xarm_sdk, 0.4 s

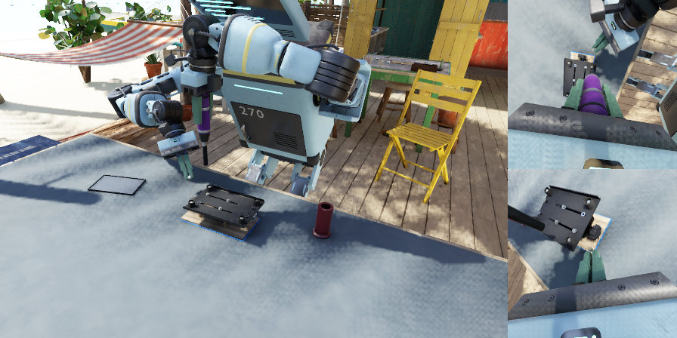R 433 -84 79, 32 59 -74, 68 -69 -25, 3. L 439 -22 275, -1 -5 -100, -100 0 1, 33. Base. Camera 1107 476 566, -78 -40 -47, -47 88 4
right.set_servo_cartesian([433.2, -83.8, 79.2, -161.3, -38.3, 32.8])
right.set_gripper_position(22)
left.set_servo_cartesian([439.2, -21.8, 274.8, 179.7, -2.7, -90.1])
left.set_gripper_position(253)
base.move(0.0, 0.0, 0.0)

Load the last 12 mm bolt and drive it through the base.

right.set_servo_cartesian([427.9, -87.9, 98.5, -168.7, -65.7, 47.8])
right.set_gripper_position(0)
left.set_servo_cartesian([431.9, -76.0, 275.4, 179.8, -2.9, -90.1])
left.set_gripper_position(2)
base.move(0.0, -0.2, 0.0)
